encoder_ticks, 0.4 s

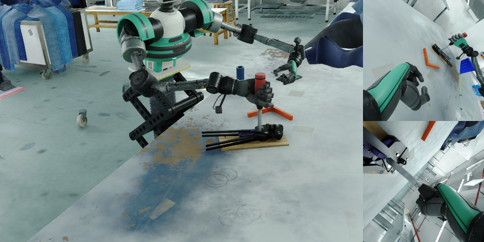R joints 64 29 -37 66 77 -25 -125, 811 -202 173, 99 -13 -10, 11 98 -17, 0, tips 37 65 101, 19 34 73, 6 33 73, -8 27 69, -21 27 69. L joints 58 53 -51 67 136 -71 6, 552 216 83, -46 -86 -22, -87 37 33, 5, tips 18 -33 106, 18 -62 108, 7 -43 74, -10 -40 66, -21 -39 59. Torso joints 177. Base. Camera 1503 -1265 720, -67 61 -43, 70 71 -9
2772,2383,1630,2804,2929,1765,627,0,37,65,101,19,34,73,6,33,73,-8,27,69,-21,27,69,2708,2647,1472,2808,3591,1236,2121,5,18,-33,106,18,-62,108,7,-43,74,-10,-40,66,-21,-39,59,177,0,0,2048

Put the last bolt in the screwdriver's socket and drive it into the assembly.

2766,2381,1630,2802,2934,1771,616,0,34,71,98,22,45,53,5,42,57,-10,40,50,-23,40,48,2709,2646,1472,2807,3591,1235,2121,4,18,-33,106,18,-61,108,7,-44,73,-10,-41,65,-21,-39,59,177,0,0,2048
